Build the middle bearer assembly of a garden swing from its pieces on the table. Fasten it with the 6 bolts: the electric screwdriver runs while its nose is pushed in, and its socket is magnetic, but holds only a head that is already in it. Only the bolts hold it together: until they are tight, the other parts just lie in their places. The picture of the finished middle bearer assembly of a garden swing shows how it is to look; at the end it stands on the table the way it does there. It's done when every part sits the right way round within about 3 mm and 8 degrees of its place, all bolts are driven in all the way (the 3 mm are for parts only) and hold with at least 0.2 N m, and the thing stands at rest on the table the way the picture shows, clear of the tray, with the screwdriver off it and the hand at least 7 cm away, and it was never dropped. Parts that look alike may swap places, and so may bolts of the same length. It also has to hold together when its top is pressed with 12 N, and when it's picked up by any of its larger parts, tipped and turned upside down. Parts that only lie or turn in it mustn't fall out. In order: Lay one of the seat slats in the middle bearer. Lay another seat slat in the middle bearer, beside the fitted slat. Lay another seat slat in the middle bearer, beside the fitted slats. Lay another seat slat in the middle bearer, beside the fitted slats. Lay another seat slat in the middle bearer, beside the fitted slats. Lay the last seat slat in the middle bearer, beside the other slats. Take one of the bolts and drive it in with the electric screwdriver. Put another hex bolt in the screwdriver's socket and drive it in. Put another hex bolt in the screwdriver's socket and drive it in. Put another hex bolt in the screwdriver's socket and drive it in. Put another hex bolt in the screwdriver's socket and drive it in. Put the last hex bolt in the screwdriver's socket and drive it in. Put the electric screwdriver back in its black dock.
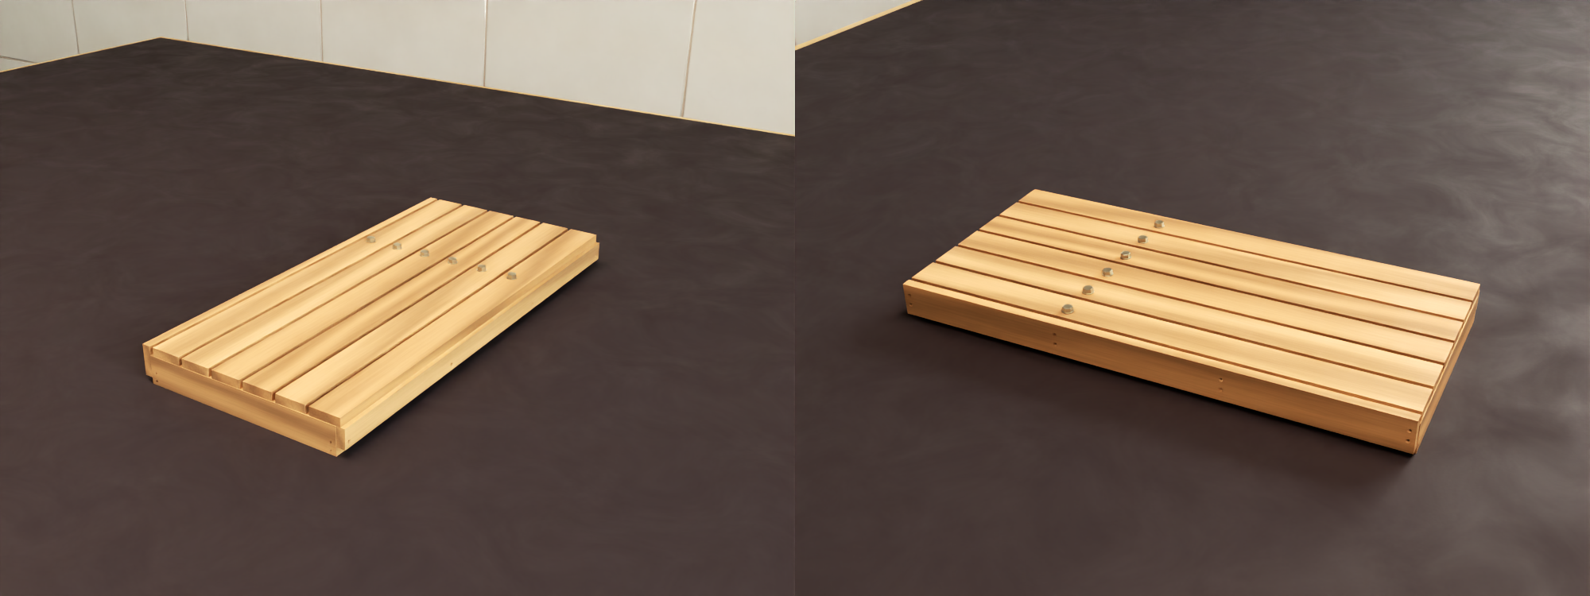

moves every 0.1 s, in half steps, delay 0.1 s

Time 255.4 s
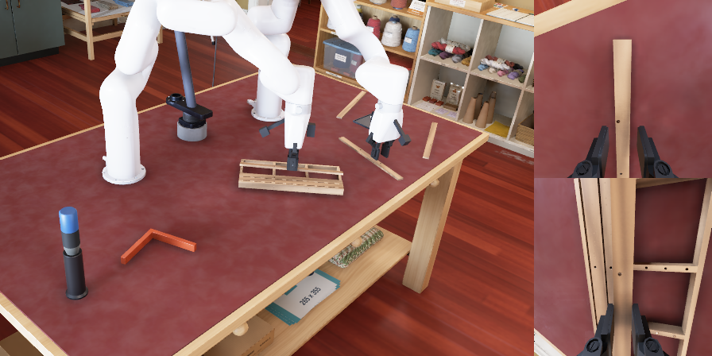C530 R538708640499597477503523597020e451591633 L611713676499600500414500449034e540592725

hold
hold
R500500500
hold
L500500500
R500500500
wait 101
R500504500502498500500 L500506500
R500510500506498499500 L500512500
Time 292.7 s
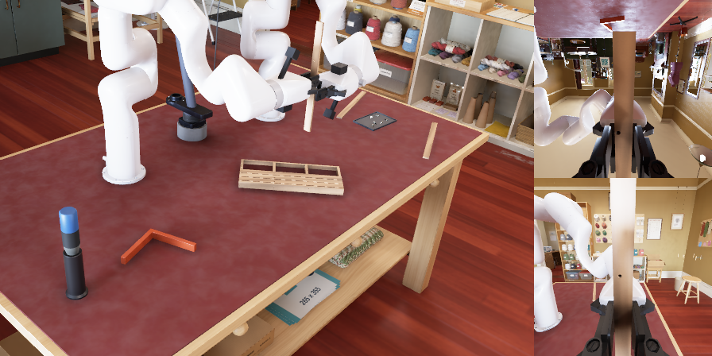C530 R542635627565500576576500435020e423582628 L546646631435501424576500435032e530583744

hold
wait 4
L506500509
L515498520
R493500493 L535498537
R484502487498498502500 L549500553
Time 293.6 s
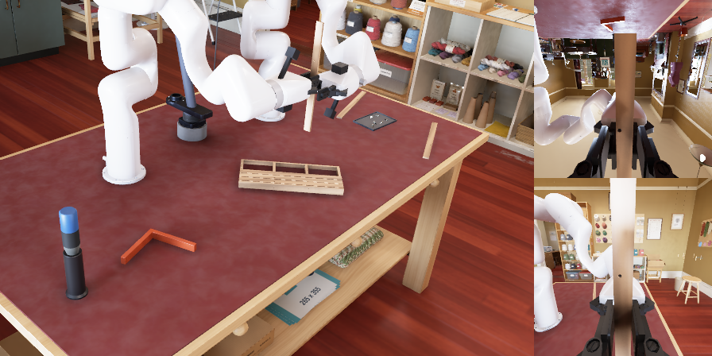C530 R542635627565500576576500435020e423582628 L546646632435501424576500435034e530583745

R481506483493492507500 L557510572504500497500
R484512490486486513500 L555518584507500493500
R491516495481480517500 L546528590514498487500
R493520497477478520500 L540532595520498485500
R496524503475476520500 L539538599523496482500
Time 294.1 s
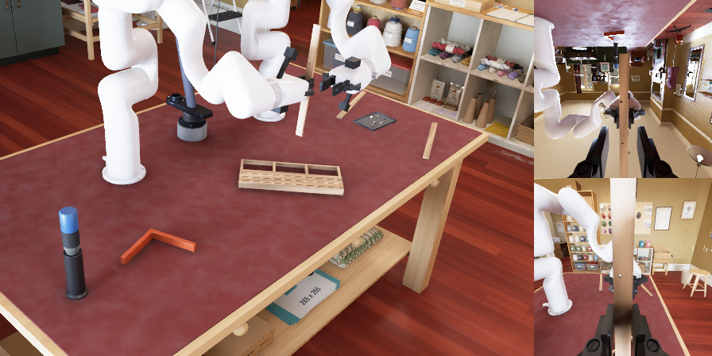C530 R539637624558511580581501441020e423582627 L559649651436507423577500436034e531582751

R497526507473476521500 L537542601525496480500e483498566
R499528508473476521500 L535544600525496480500
R499524506473478519500 L531544600527496479500
R499524508472476517500 L529544603529496479500
R497522509470476515500 L529542603527496479500
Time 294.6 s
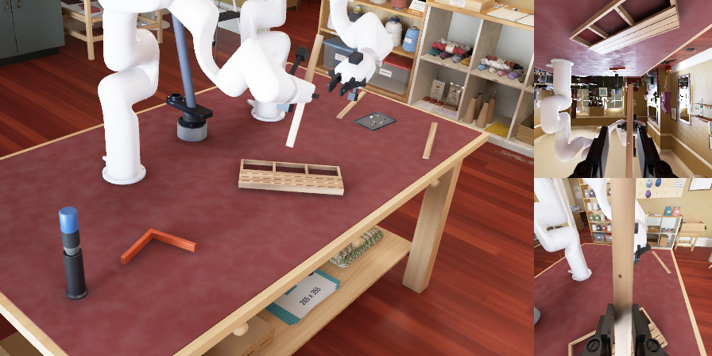C530 R538643625539536585590504457020e429583624 L568658674442530424579500439034e526582767

R497522507470476515500 L529542599527496479500
R497522507470476515500 L528542595529496479500
R498524511470474513500 L530542596529496479500
R497524509471474511500 L526546597529496481500e468510526
R497524509471474511500 L529544603529496481500
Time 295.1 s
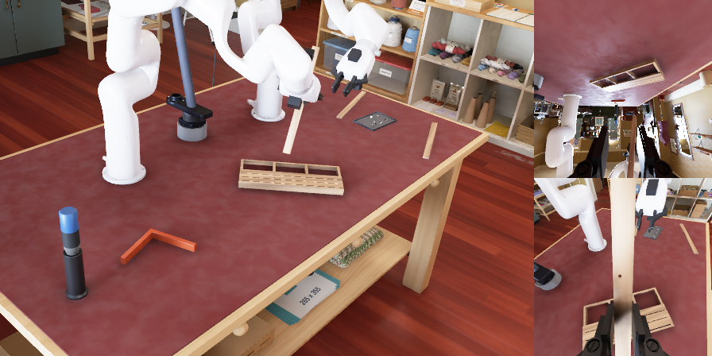C530 R538649627515561578597508475020e435585622 L575669699453556432582500443034e516584778

R498526511469472509500 L530544605529496481500
R499526508469470507500e530510511 L532542606529496481500
R499530506471470507500 L534542604530496483500
R499532506470468505500 L534542604530496483500
R499532506470468503500 L533542600530496483500
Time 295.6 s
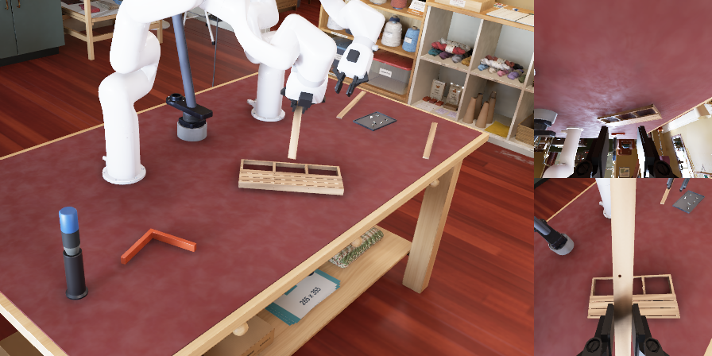C530 R537657629490581558599512499020e443588623 L583681728468579448585500447034e509585780

R500532510470464501500 L533540602531494481500
R498534511469464499500 L532538604532496483500
R498538512471460499500 L530538606532496483500
R498538512471458497500 L530540605530496483500
R498540512473458494500 L529542601530494483500
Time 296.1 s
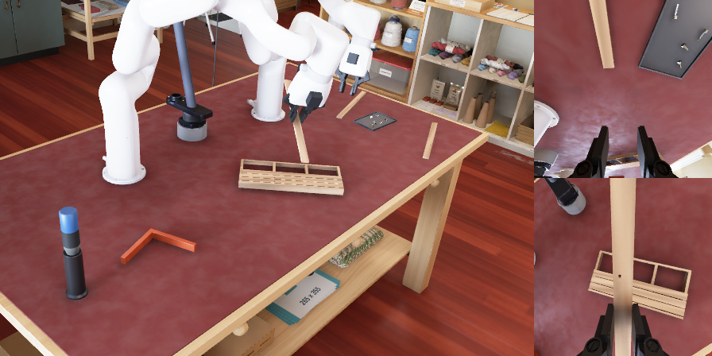C530 R537665632476592530595516527020e447590627 L591691755482593469587500451034e507584777

R499542516474454492500 L529544603532494483500
R501548516478450491500 L531546598530496485500
R501552518480446491500 L530550594528496485500
R501558520482442489500 L525552577524496488500
R500560526486438488500 L515554554519496491500
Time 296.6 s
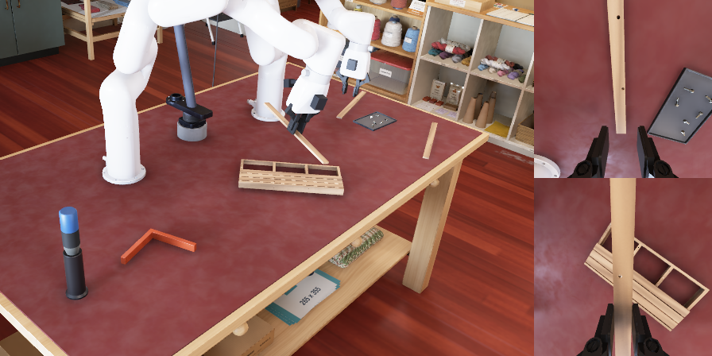C530 R537677635476597500578519560020e448590631 L598702780495600492589500454034e514582771

R501562528490436489500 L511546527
R502568526492432489500 L504536512
R500578526495428493500 L502520502
R499582531497426494500 L500510500502500498500
R496582527499438496500 L502502500
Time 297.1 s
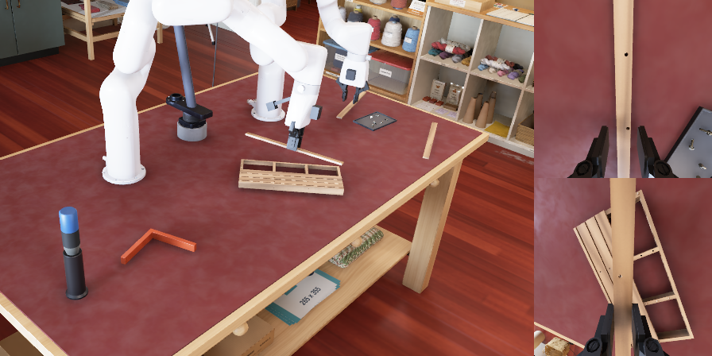C530 R537694642490598481534521591020e448590634 L600713787499600499590501456034e527582766

R497572517501458496500
R497556509502476498500
R499540504
R500520502
hold
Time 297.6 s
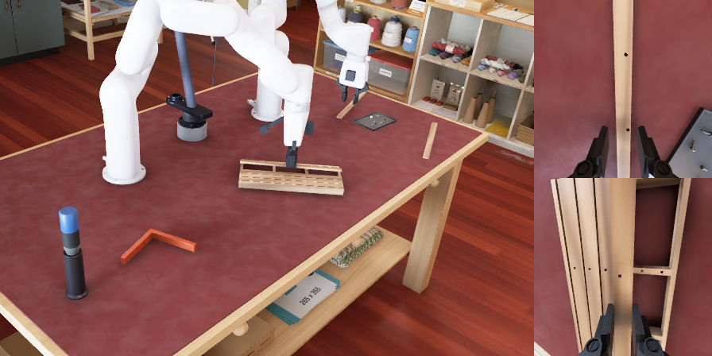C530 R537710646499598479502521598020e452592634 L600713787500600500590500456034e527582766

hold
hold
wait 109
R500502500 L500502500
R502508502500500498500 L500508500
R502512502 L500516498
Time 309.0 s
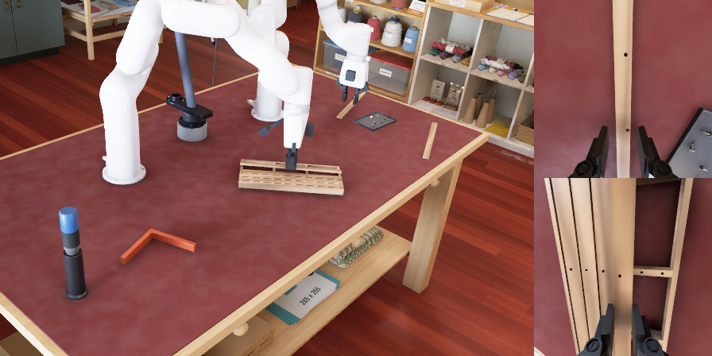C530 R537711646499598479502521598020e453593634 L600713787500600500590500456034e527582766

R502514500498498498500 L499524496
R502510498 L499526496
L500520498
R500500500500500500514 L500514500
R500500500502500500510
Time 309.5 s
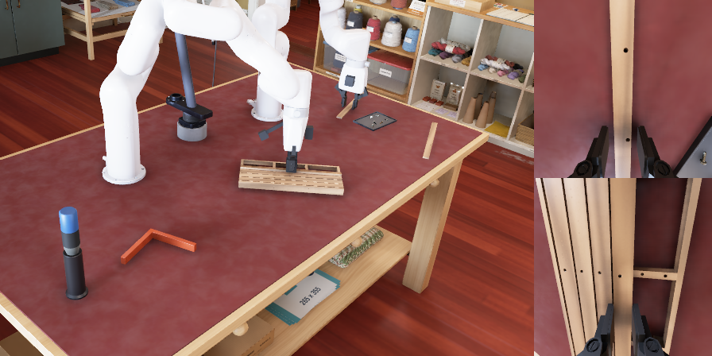C530 R537713646500598478502522598020e454593634 L600718786500600500590500456034e534582763

hold
hold
hold
hold
L500500500500498500481
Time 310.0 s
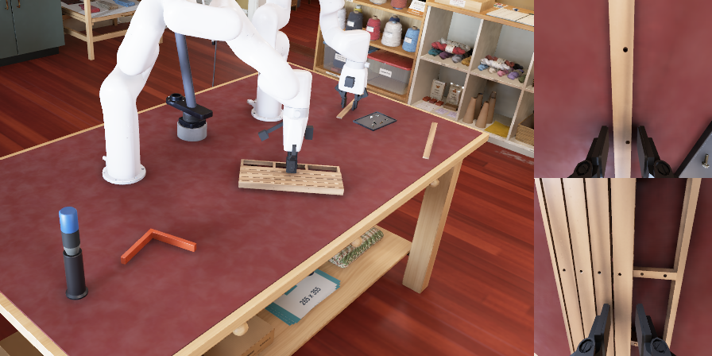C530 R537713646500598479502521598030e454593634 L600719786500600500590500456034e535582762

hold
hold
hold
hold
hold
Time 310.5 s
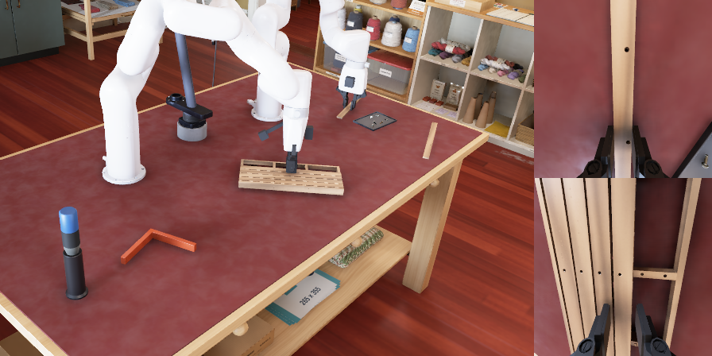C530 R537713646500598479502521598030e454593634 L600719786500600500590500457020e535582762

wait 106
R500498500 L500498500
R500486500 L500488498
R498470500500504500504 L499474496
R494446499498518500500 L495456483501496506500
R485434496498538500500 L488442465504490512500
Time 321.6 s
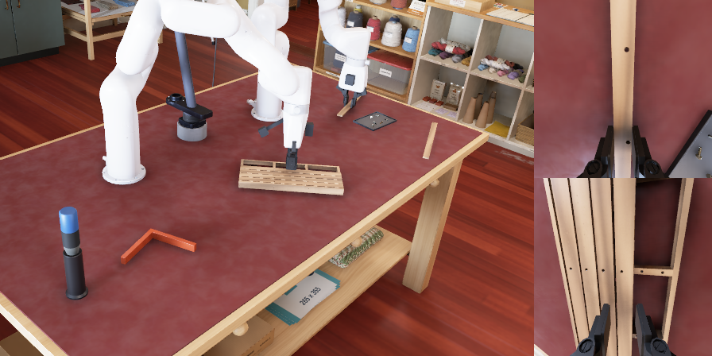C530 R537709646500598479504521598030e452592634 L600716786500600500590500457020e531582764

R474434492498558500500 L484436442507484519500
R463450488498572502500 L477444423510480525500e462502515
R459462487498578502500 L472452407509478529500
R462466490498580502500 L465460400510476533500
R464470490497580505500 L463464399508474533500
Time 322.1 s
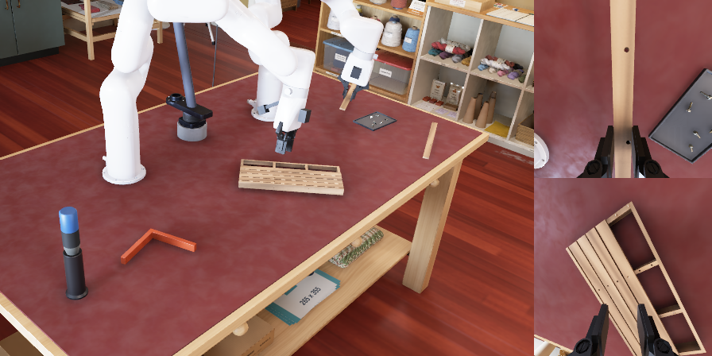C530 R530696644488597481555522580034e444588635 L594702768482598505594519473020e518582769

R467468485497582507500 L461464391506474536500
R471470487497576507500 L464466395504474534500
R473472484497576509500 L465466390502474534500
R475474484498576511500 L465468390500474535500
R477472482498574512500 L463468389498472535500
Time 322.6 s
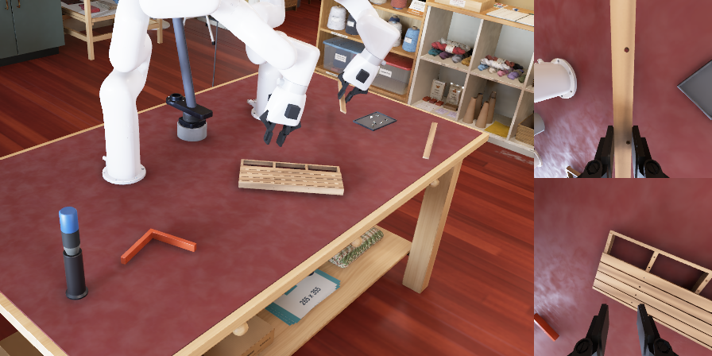C530 R522688640473596492592528527034e441586634 L586693742455589503589546496020e524581763

R479474481500572514500 L463468389498472535500
R481474485500568514500 L463466391496474535500
R486476486503566516500 L464464395494474536500
R487478486507564517500 L466462392492472534500
R491478485509560519500 L468462392492472534500
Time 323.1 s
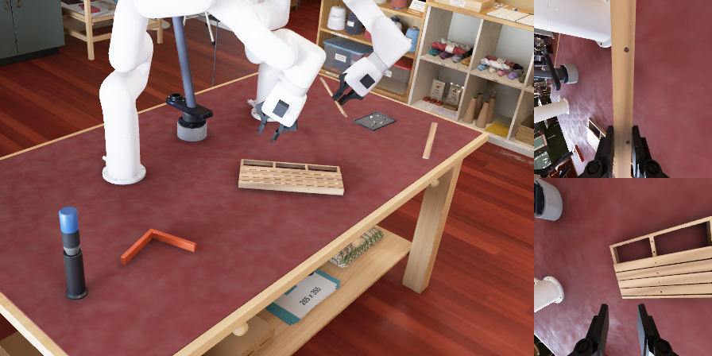C530 R517681637463592513587539469034e440586632 L577684715432572487571569514020e534582754

R493478485511556518500 L470464395489474532500
R494474487513556518500 L470462394487474533500
R495476485515554516500 L473462399487472531500
R496480487516550513500 L469464400487472531500
R495480485516548513500 L467464398485472529500
